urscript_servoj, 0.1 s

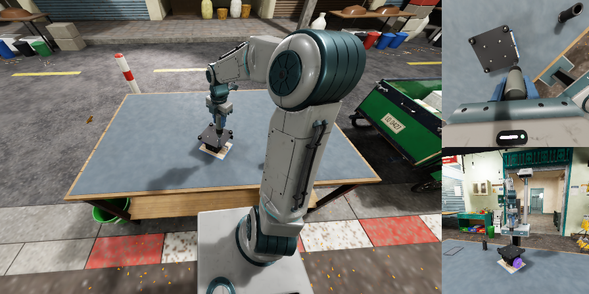R joints 10 17 27 104 -9 60 -112, 510 98 295, 1 0 -100, -74 -67 0, 36. Torso joints 513. Base. Camera -1 143 758, 62 -6 -78, -10 -99 0
servoj([0.1771, 0.2941, 0.4735, 1.8238, -0.1562, 1.0521, -1.9504])
rq_move(172)
set_torso([0.513])
set_base([0.000, 0.000, 0.0000])

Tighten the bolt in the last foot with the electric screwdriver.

servoj([0.1786, 0.2986, 0.4725, 1.8196, -0.1555, 1.0549, -1.9529])
rq_move(195)
set_base([0.000, 0.000, 0.0001])
